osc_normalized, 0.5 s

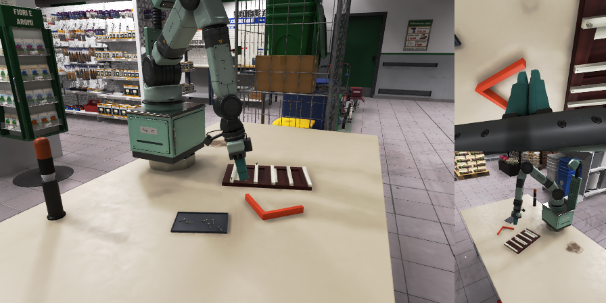R 390 -167 79, 22 7 -97, -35 94 -2, 6. Camera 700 -980 450, -39 86 -32, 91 41 0

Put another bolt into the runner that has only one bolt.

[0.005, 0.297, -0.009, 0.166, -0.351, 0.384, 1.00]
